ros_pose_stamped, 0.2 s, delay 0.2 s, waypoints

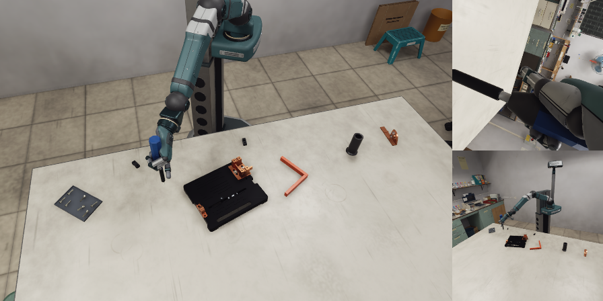R -49 -820 233, -64 -63 -45, 70 -72 1, 0, tips 67 96 78, 21 34 82, 4 31 72. Base. Camera 354 -1350 1047, -16 63 -76, 97 25 0
pose: {position: {x: -0.0492, y: -0.8203, z: 0.2333}, orientation: {x: 0.790, y: 0.317, z: -0.485, w: 0.201}}
gripper: {position: 0.0000}
thumb: {thumb_x: 0.0666, thumb_y: 0.0957, thumb_z: 0.0784}
index: {index_x: 0.0207, index_y: 0.0341, index_z: 0.0822}
middle: {middle_x: 0.0044, middle_y: 0.0309, middle_z: 0.0721}
base: {forward: 0.0000, left: 0.0000, turn_left: 0.000}

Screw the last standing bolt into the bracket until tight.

pose: {position: {x: -0.0099, y: -0.8203, z: 0.2333}, orientation: {x: 0.784, y: 0.333, z: -0.481, w: 0.210}}
thumb: {thumb_x: 0.0636, thumb_y: 0.0956, thumb_z: 0.0802}
index: {index_x: 0.0219, index_y: 0.0347, index_z: 0.0715}
middle: {middle_x: 0.0056, middle_y: 0.0341, middle_z: 0.0617}
base: {forward: 0.0000, left: 0.0000, turn_left: 0.001}
